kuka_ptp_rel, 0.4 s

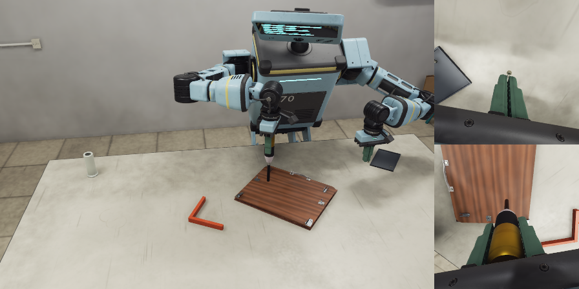R joints 130 43 -92 111 101 -92 4, 464 -180 231, 0 1 -100, 90 -43 -1, 35. L joints 76 56 -57 134 -108 101 76, 367 238 86, 0 -2 -100, 13 -99 2, 2. Torso joints 392. Base. Camera 1671 -445 995, -85 6 -52, 8 100 -3

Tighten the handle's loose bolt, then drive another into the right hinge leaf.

R: PTP_REL {A1 4.62, A2 -8.22, A3 2.26, A4 -6.66, A5 5.12, A6 -3.22, A7 21.52}
R: GRIP(24.8)
L: PTP_REL {A1 0.01, A2 -2.67, A3 3.33, A4 -4.10, A5 5.70, A6 -8.70, A7 -18.50}
L: GRIP(0.1)
SET_base({forward 0.2, left -0.3, turn_left 0.00})
